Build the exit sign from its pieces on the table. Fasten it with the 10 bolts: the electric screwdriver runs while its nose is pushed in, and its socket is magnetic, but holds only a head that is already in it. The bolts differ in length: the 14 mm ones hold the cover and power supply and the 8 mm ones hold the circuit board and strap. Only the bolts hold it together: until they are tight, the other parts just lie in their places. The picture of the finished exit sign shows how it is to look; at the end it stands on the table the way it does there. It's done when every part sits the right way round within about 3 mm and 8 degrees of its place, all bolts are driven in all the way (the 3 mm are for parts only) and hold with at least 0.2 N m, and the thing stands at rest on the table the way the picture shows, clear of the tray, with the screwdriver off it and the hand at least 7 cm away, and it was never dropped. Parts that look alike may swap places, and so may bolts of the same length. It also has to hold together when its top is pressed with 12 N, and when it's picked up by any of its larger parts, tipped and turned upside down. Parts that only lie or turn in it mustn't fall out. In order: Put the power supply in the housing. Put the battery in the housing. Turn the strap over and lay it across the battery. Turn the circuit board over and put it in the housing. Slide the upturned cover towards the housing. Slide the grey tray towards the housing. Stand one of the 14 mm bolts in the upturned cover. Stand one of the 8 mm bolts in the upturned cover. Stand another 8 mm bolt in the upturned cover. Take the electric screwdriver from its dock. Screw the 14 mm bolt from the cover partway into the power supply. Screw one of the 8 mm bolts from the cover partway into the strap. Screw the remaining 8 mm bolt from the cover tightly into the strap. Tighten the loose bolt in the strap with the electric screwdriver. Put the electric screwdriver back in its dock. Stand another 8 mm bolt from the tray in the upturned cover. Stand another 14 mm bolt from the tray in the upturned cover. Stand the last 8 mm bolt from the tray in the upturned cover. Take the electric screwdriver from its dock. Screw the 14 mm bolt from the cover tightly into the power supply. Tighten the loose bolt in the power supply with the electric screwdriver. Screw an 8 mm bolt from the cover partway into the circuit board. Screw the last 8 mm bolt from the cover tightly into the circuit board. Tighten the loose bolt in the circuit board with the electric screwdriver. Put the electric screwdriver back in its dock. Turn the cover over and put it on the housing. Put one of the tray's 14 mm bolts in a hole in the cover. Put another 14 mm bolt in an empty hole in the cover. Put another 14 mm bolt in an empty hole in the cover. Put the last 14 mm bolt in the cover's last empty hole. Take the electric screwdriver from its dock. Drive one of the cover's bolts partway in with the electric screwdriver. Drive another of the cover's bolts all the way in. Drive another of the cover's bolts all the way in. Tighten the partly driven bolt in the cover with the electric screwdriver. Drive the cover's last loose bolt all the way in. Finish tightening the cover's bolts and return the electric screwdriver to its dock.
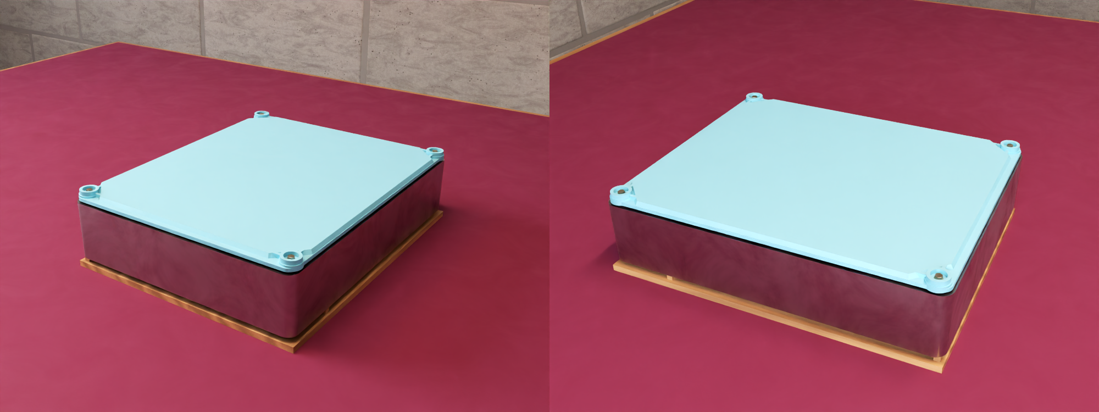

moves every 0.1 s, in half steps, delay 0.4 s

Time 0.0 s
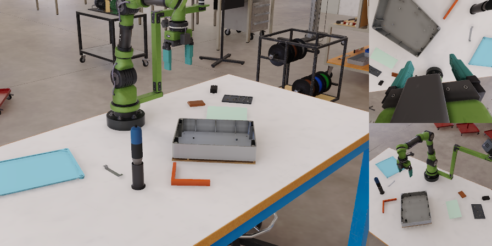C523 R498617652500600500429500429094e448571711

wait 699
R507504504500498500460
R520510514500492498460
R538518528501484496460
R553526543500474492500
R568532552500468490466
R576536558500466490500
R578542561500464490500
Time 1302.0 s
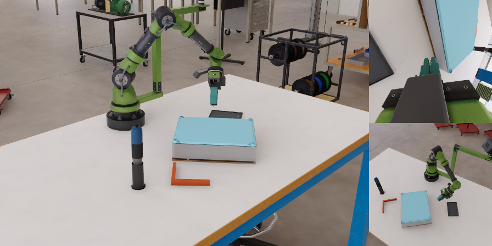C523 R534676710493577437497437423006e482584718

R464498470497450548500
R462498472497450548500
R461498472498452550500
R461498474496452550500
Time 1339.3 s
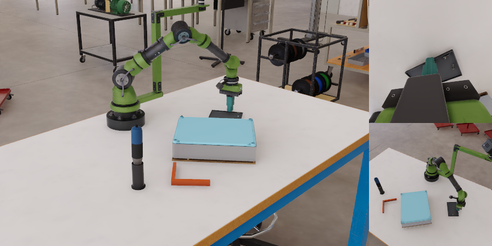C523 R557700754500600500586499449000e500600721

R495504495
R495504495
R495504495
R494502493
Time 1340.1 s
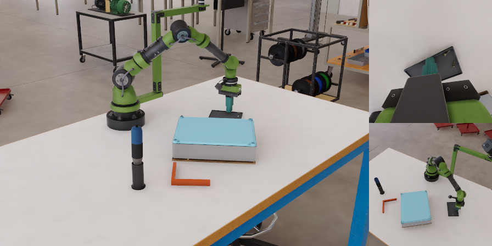C523 R556700751501600500586499449000e499599719

R496504493
R494502493
R494502493
R494502493
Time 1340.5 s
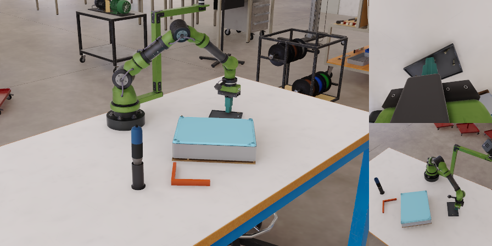C523 R555700750500600500586499449000e499598719

R497498495
R499494496
R502486501
R506480507
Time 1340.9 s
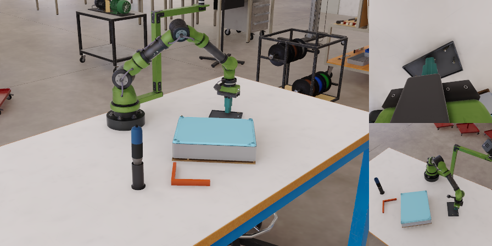C523 R554700749500600500586499449000e498597718

R509478510
R507480513
R507484511
hold
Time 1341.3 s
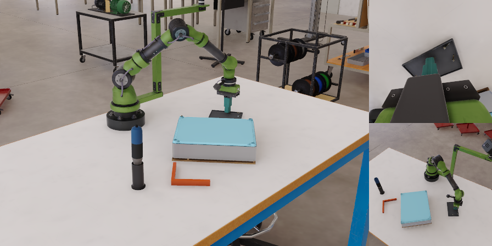C523 R554698749500600500586500449000e497597718

hold
hold
hold
hold
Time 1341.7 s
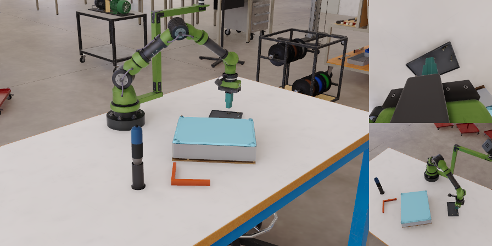C523 R556694751500600500586500449000e497596719

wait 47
R504496501500502500500
R511490502500504500500
R528492504500508500500
R548502505500514502500
R551508506500516500500
R538508503500512500500
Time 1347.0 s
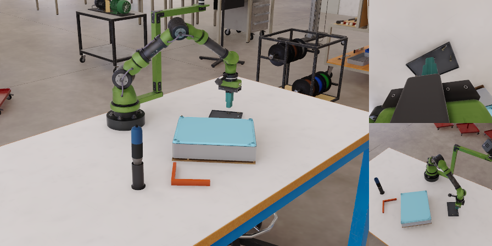C523 R557693751500600500585500448000e497596719

R521504501500506500500
hold
hold
hold
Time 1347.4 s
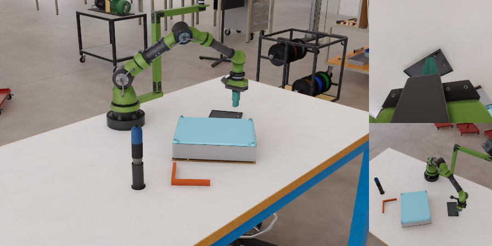C523 R566693752500600500580500440000e503603722

hold
hold
hold
hold
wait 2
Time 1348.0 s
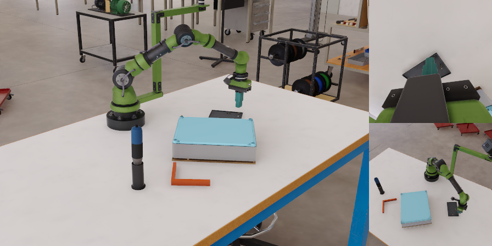C523 R567694752500600500579500439000e503604722

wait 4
R500506498
R501514496
R499520496
R499520496
R499514496
hold
hold
hold
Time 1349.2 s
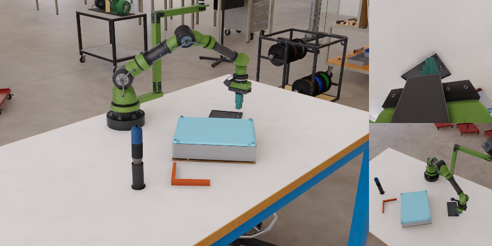C523 R567697751500600500579500439000e504605722

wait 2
R500500500
R500504500
R500506500
R500506500
R500504500
R500504500
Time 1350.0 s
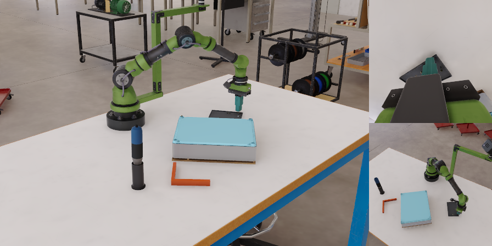C523 R567698751500600500579500439000e504606722

R500504500
R500504500
R500504498
R500506498
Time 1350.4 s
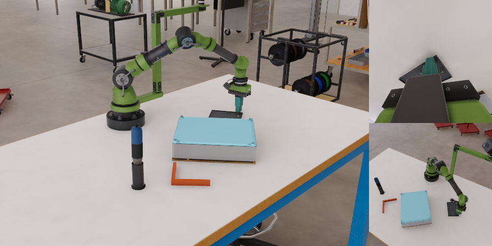C523 R567699751500600500579500439000e505606722

hold
R500500500
hold
hold
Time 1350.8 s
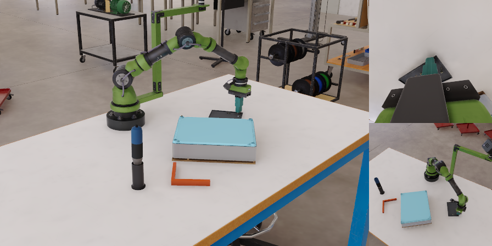C523 R567700751500600500579500439000e505606722

hold
hold
hold
hold
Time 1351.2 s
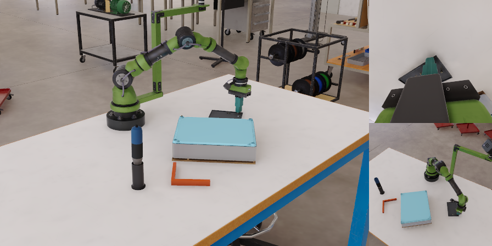C523 R567700751500600500579500439000e505606722

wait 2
R500502500
R498504499
R497504497
R495504495
R494504493
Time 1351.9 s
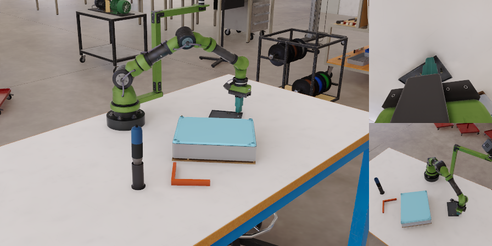C523 R567700751500600500579500439000e505606722

R493504496
R495504495
R495504495
R494504493
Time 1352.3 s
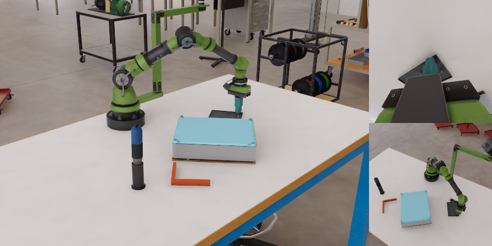C523 R567700750500600500579500439000e504606721

R495504495
R495504495
R495504495
R494504493
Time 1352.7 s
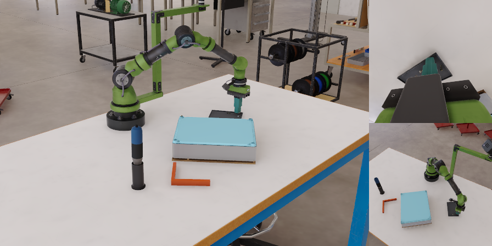C523 R566700749500600500579500439000e504605720

R494504493
R494504493
R496504493
R494502493
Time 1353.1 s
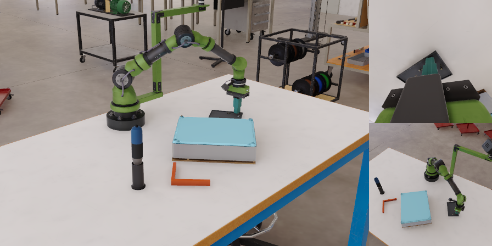C523 R565700748500600500579500439000e503604720

R494500493
R497496497
R500488500
R505480505
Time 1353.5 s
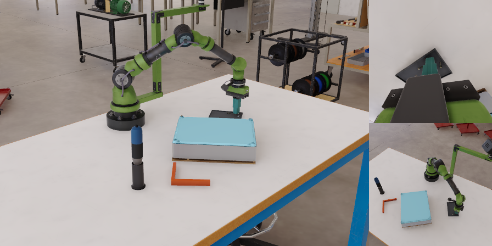C523 R564700746500600500579500439000e503603719

R508476508
R507478511
R507484511
R504490507
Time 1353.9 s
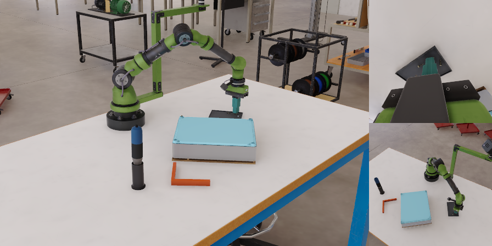C523 R564697746500600500579500439000e502602719

hold
hold
hold
hold
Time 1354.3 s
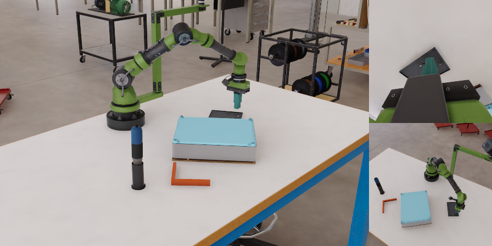C523 R565694748500600500579500439000e502602720

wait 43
R503496495500506500500
R504490489500516500500
R507494476500530500500
R510504465500542500500
R511508467500540500500
R507506478500530500500
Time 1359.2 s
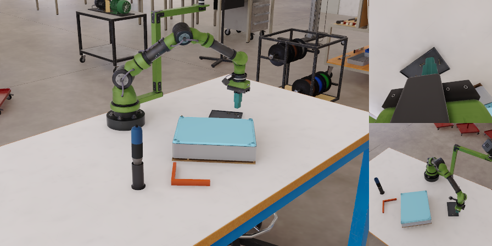C523 R566693747500600500576500435000e501601720

R503502487500516498500
hold
hold
hold
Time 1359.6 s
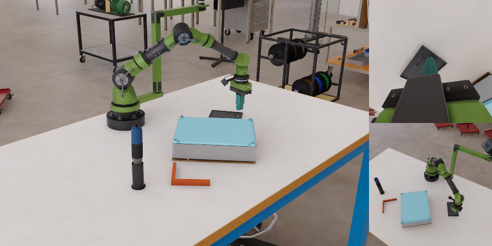C523 R568694741500600500555500417000e501602718

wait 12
R500506498
R500514498
R499520496
R497518497
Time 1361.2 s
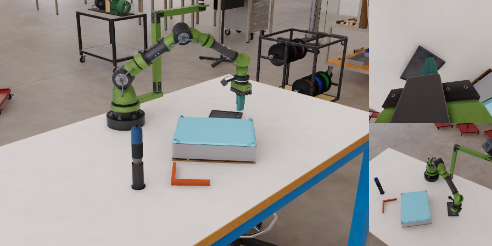C523 R568694740500600500553500415000e501601718

R499512496
R500506498
hold
hold
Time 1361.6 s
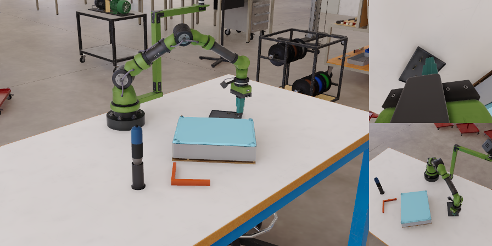C523 R567697740501600500554500416000e502602718

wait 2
R500502500
R498504500
R498506500
R500506500
hold
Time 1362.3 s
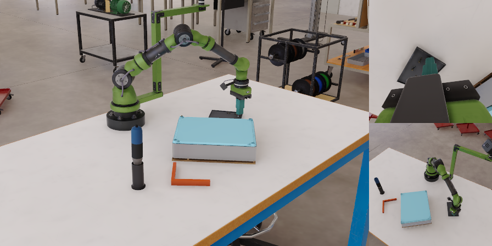C523 R567698739500600500553500416000e502603718

R500504500
R500504500
R500506498
R500506498
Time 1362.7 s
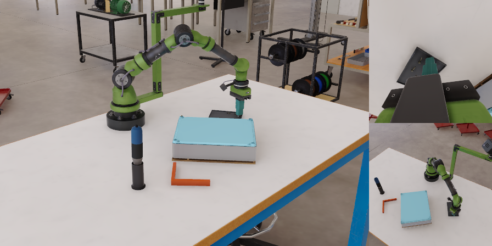C523 R567699740500600500553500416000e503603718

R498508500
R500500500
hold
R500500500
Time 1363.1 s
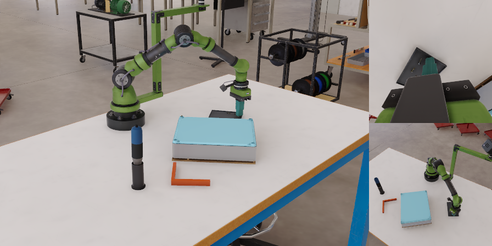C523 R567700739501600500554500416000e503603718

hold
hold
hold
hold
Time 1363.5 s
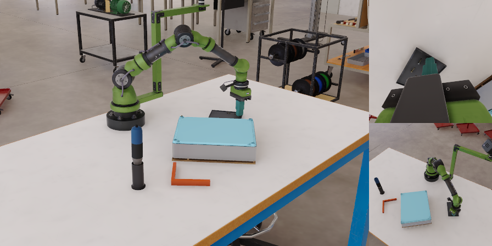C523 R567700739500600500553500416000e503604718

hold
hold
R498502499
R496504499
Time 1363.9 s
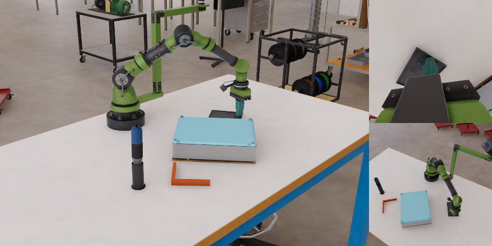C523 R567700740500600500553500416000e503603718

R494504499
R491504498
R491504498
R491504498
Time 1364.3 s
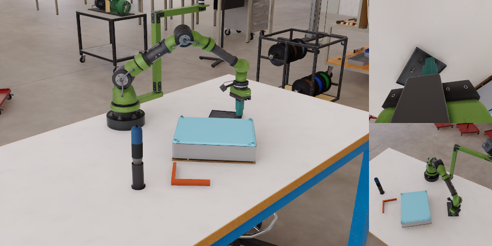C523 R567700739501600500553499415000e502603718

R491504498
R491506498
R489506498
R489506498
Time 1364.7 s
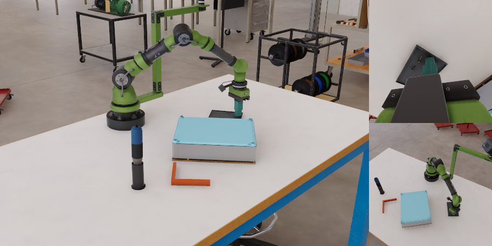C523 R565700739501600500553499415000e502602717

R492506500
R492506500
R491504498
R493502496
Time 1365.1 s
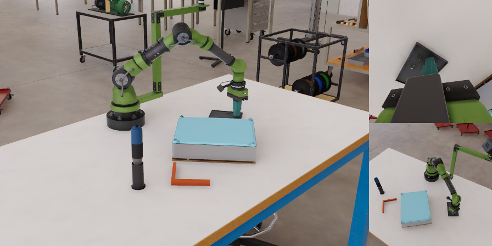C523 R564700739501600500553499415000e501601717

R495498497
R500492500
R505484503
R511478504
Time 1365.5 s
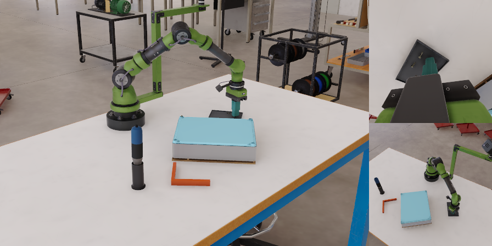C523 R562700738501600500553500415000e500600717

R515476505
R513480503
hold
hold
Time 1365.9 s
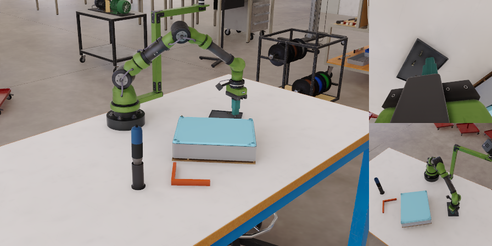C523 R563697739500600500553500415000e499599717

R500500500
hold
hold
hold
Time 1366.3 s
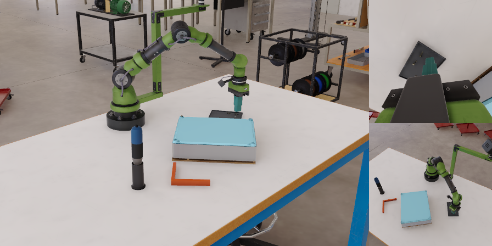C523 R565694739500600500553500415000e500599717

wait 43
R500498500502500500514
R500492502505496497511
R500488502512488489500
R500490500524476480500
R498494500534466471500
R496496501539462466500
R495494503541460464500
R494492501539462464500
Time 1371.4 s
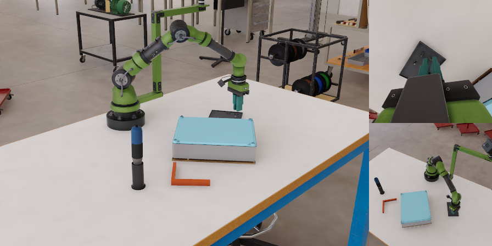C523 R565692739506600507559502419011e496596711

R494490499534466469500
R496492499525474477500
R498496499517484486500
R498498499508492492500
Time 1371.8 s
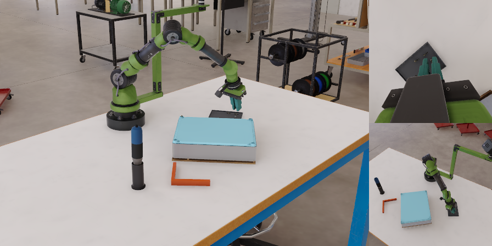C523 R564691740524589539580505441011e490598689

hold
hold
hold
hold
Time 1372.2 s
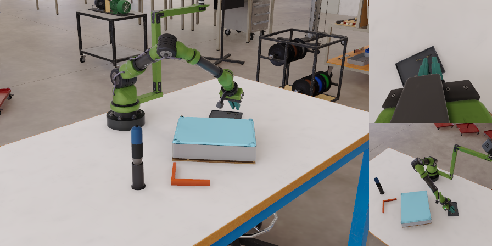C523 R563690739528577557589500455011e487606676

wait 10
R500504500
R500512500
R500520500
R500526500
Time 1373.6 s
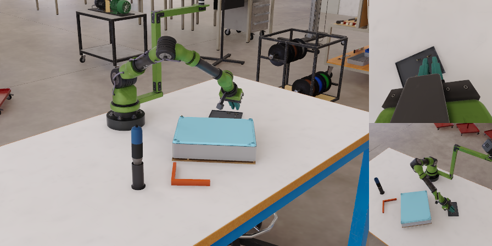C523 R563690739529577557590500456011e487606676

R502528500
R502524500
R500516500
hold
